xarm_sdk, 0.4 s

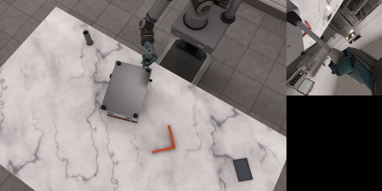R 547 -54 1058, 100 0 -9, 0 100 6, 0, tips 11 38 100, 18 36 101, 3 25 94. Base. Camera 965 206 2072, -27 -17 -95, -54 84 0
arm.set_servo_cartesian([547.3, -54.3, 1057.8, 146.8, 84.0, 146.8])
arm.set_gripper_position(0)
arm.move_thumb(11.2, 38.5, 99.8)
arm.move_index(18.2, 36.1, 101.0)
arm.move_middle(2.9, 24.6, 93.9)
base.move(0.0, 0.0, 0.0)

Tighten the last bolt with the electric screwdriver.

arm.set_servo_cartesian([547.2, -54.9, 1053.5, 145.1, 84.1, 145.1])
arm.move_thumb(16.1, 51.3, 95.2)
arm.move_index(14.0, 22.4, 92.4)
arm.move_middle(1.8, 21.7, 91.2)
